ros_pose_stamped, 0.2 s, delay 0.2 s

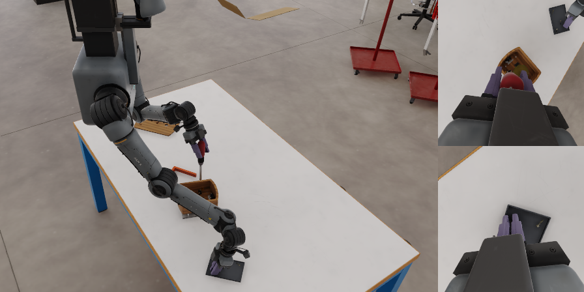R 411 -488 779, -35 -6 -93, -18 98 0, 8. L 377 -59 1050, 35 -30 -89, -67 -74 -1, 39. Base. Camera 326 -1477 2277, 7 76 -64, 100 -7 3
right_pose: {position: {x: 0.4114, y: -0.4876, z: 0.7792}, orientation: {x: 0.087, y: -0.980, z: 0.016, w: 0.180}}
right_gripper: {position: 0.0081}
left_pose: {position: {x: 0.3767, y: -0.0587, z: 1.0498}, orientation: {x: 0.905, y: -0.353, z: 0.222, w: 0.082}}
left_gripper: {position: 0.0394}
base: {forward: 0.0000, left: 0.0000, turn_left: 0.000}

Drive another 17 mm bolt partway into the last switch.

right_pose: {position: {x: 0.4114, y: -0.4876, z: 0.7782}, orientation: {x: 0.087, y: -0.980, z: 0.017, w: 0.180}}
right_gripper: {position: 0.0001}
left_pose: {position: {x: 0.3767, y: -0.0585, z: 1.0506}, orientation: {x: 0.905, y: -0.352, z: 0.223, w: 0.081}}
left_gripper: {position: 0.0003}
